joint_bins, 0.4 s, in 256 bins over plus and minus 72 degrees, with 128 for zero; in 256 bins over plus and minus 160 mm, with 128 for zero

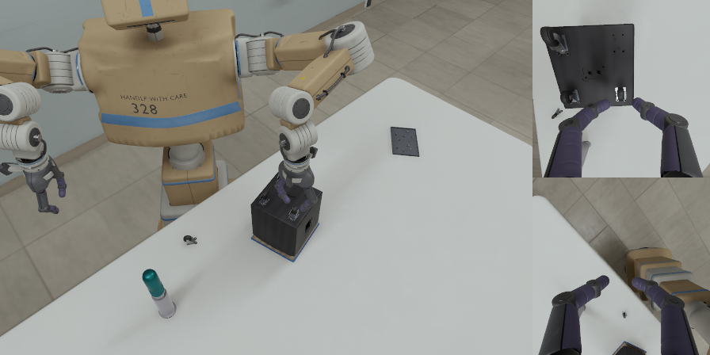R joints 137 34 -123 121 -73 31 -4, 326 -284 263, -5 -9 -100, -99 13 4, 32, tips 0 -26 145, 0 23 146. L joints 128 40 -123 109 -74 21 24, 385 317 228, 2 2 -100, 64 77 2, 31, tips 0 24 146, 0 -24 146. Torso joints 488. Base. Camera 979 184 1038, -65 6 -76, 12 99 -2

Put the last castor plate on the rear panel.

105 117 120 137 132 108 164 77 128 124 129 128 135 130 148 122 125 134 129 146 85 63 128 128 128 128 128 128 127 128 128 128
